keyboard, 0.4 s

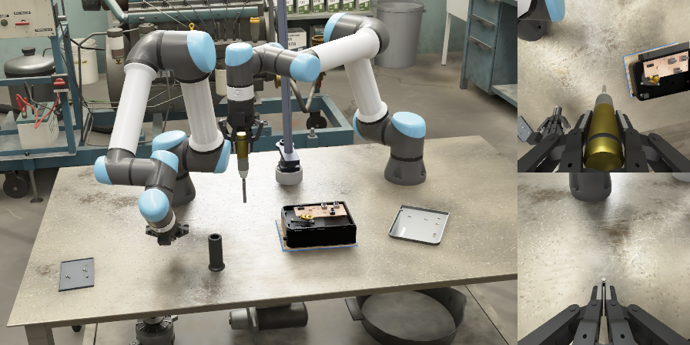R -285 985 1668, 2 74 67, 100 -1 -2, 2. L -67 743 1768, 0 100 0, 99 0 -15, 37. Camera 1045, -1 43 90, 100 3 0

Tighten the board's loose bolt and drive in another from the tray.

R> d56 r3 w33 i11 e28 l4 x2 L> a32 f11 s5 q1 x9
